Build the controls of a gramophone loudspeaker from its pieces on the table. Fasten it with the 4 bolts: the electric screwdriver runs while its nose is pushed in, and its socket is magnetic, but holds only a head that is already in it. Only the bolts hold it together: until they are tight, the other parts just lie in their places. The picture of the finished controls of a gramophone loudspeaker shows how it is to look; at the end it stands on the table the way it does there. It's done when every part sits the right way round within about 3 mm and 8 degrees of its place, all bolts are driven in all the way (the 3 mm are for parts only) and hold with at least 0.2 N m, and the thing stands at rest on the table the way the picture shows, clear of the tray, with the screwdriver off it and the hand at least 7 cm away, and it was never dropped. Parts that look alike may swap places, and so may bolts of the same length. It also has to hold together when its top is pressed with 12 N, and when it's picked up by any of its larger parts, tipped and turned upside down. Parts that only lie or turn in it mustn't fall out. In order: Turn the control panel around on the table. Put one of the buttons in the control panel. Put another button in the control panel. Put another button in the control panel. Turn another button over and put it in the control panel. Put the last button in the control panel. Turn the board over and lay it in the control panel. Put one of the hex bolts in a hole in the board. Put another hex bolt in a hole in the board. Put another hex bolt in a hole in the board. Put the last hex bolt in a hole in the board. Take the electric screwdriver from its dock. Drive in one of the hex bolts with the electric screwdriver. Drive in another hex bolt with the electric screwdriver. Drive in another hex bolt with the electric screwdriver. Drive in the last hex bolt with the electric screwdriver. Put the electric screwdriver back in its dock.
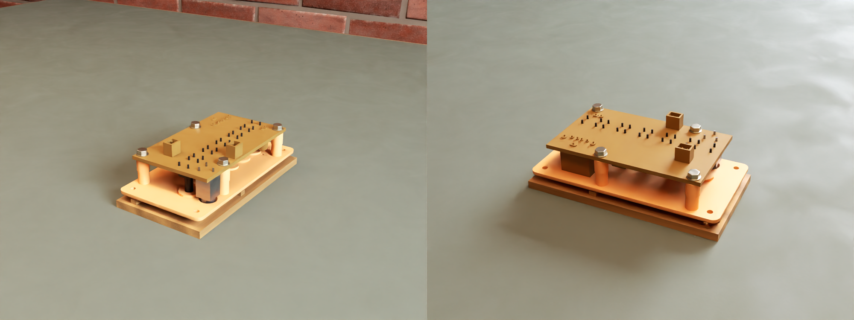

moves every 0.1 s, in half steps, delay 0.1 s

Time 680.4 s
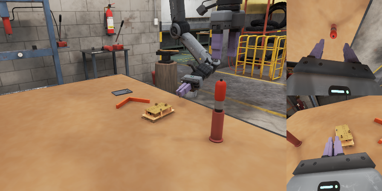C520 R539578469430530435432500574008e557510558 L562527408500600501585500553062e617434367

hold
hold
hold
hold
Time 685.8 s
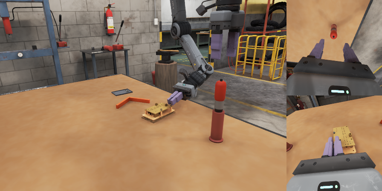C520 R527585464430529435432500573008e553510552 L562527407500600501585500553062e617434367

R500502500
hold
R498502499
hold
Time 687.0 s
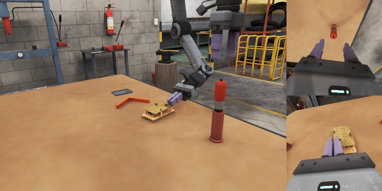C520 R527586464430530435432500573008e554510551 L562527408500600501585500553062e617434367

hold
hold
hold
hold
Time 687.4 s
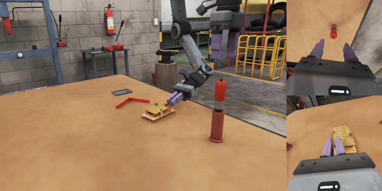C520 R527586464430530435432500573014e554510551 L562527408500600501585500553062e617434367

hold
hold
hold
hold
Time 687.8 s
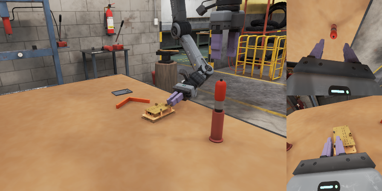C520 R527586464430530435432500573014e554510551 L562527408500600501585500553062e617434367

hold
hold
hold
hold
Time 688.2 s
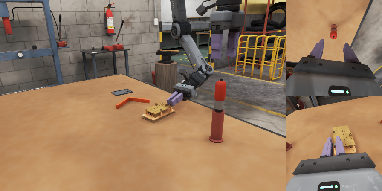C520 R527586464430530435432500573014e554510551 L562527408500600501585500553062e617434367

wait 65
R500498500
R500494500
R499486502
R499474502
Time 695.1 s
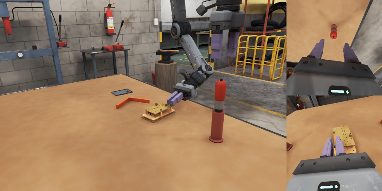C520 R527585464430530435432500573014e553510553 L562527407500600501585500553062e617434367

R492466512504500498500
R480468530511498495500
R467476553516498491500
R456486569523496487500
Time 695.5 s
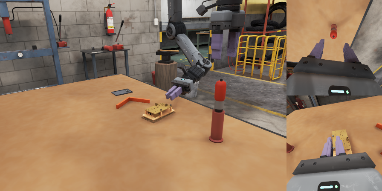C520 R524578468431535436431498573014e542510567 L562527407500600501585500553062e617434367

R452494579527494484500e416472591
R446496584527494484500
R445498586528494483500
R447500587529494481500
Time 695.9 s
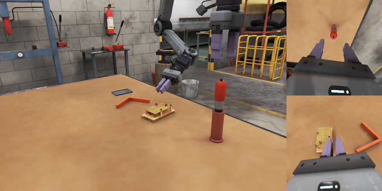C520 R513577487439556443428491569014e524502587 L562527408500600501585500553062e617434367

R447500587528494483500
R447500587528492483500
R447500587528492480500
R449504588528492480500
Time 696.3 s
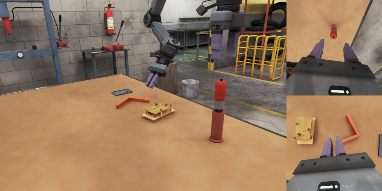C520 R501577506451575455423487562014e509487603 L562527408500600501585500553062e617434367

R448506590528490480500
R448508590526490479500
R449510591526490479500
R452514591525490476500
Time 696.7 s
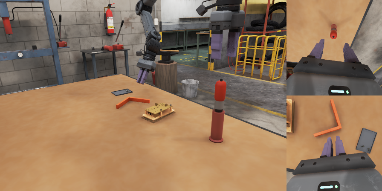C520 R489578526466589469417487554014e499470613 L562527408500600501585500553062e617434367

R452514591525490476500
R450514589524490478500
R451516588524490478500
R451516585523490477500
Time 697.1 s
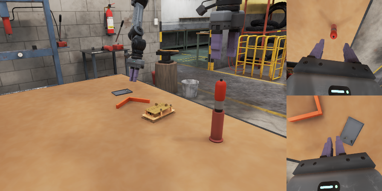C520 R478581546483597485411491544014e494461615 L562527408500600501585500553062e617434367

R456520577520492477500
R466528559517494482500
R480532537511496488500
R492528519506498494500
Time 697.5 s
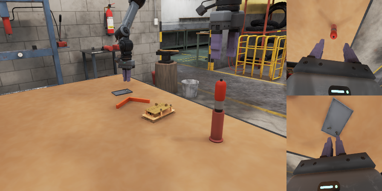C520 R469586562498600499408498538014e491463611 L562527408500600501585500553062e617434367

R498520506
hold
hold
hold
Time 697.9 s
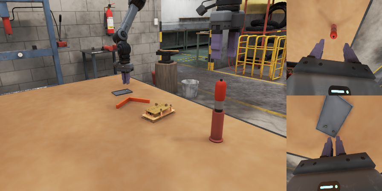C520 R469589563499600500407499538014e491464610 L562527408500600501585500553062e617434367

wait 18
R498502499
R498506496500498500500
R497510491
R494518484
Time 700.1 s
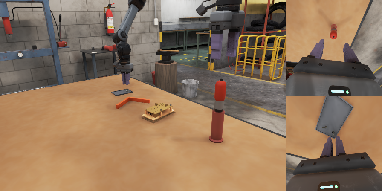C520 R468590562499600500407499537014e491466609 L562527408500600501585500553062e617434367

R492524483500498500500
R496524485
R498522492
R499518497
